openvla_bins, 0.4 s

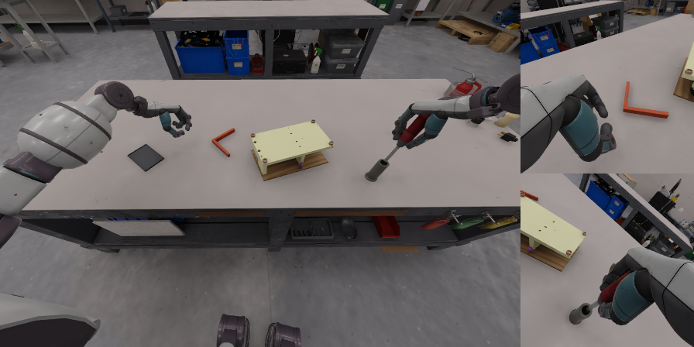R 469 -112 558, 1 59 80, -26 -78 58, 22, tips 21 36 153, 34 78 155, 9 77 154. L -321 -176 748, 38 69 61, -33 72 -61, 4, tips 25 -41 133, 26 -76 136, 9 -54 93. Base. Head 8 54. Camera 600, 0 -59 -81

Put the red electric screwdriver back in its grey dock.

126 140 141 124 128 128 13 127 128 128 128 128 128 128 128 128 128 128 128 128 128 128 8 128 128 128 128 128 128 128 128 128 128 128 128 128 128
